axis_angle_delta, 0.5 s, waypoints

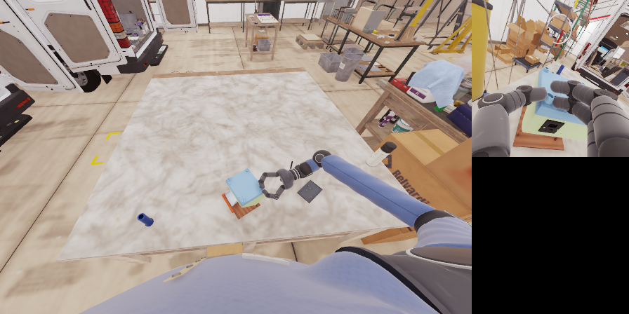R 499 -168 211, -29 94 -19, 85 35 40, 6, tips 0 -17 159, 15 9 158, -15 14 160. Base. Head -4 51. Camera 130 -14 957, 62 -4 -78, -7 -100 0

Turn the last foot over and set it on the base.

position: 0.0 0.0 -0.1; rotation: -0.19 0.98 -0.11 0.5; gripper: 1.3; thumb: 0.0 -0.4 0.0; index: 0.0 0.4 0.0; middle: 0.0 0.4 0.0
base: 0.0 0.0 0.0
